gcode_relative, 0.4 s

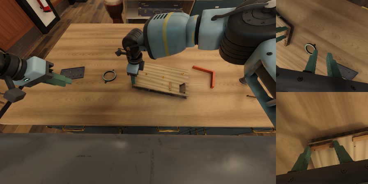R 550 21 55, 0 0 -100, 98 -22 0, 58. L 424 290 173, 32 -31 -89, -12 92 -37, 24. Base. Camera 200 1 479, 51 1 -86, 1 -100 0

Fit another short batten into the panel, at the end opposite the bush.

T1 G91 G1 X1.0 Y-0.9 Z-4.6 A0.0 B0.0 C0.0 S48.4
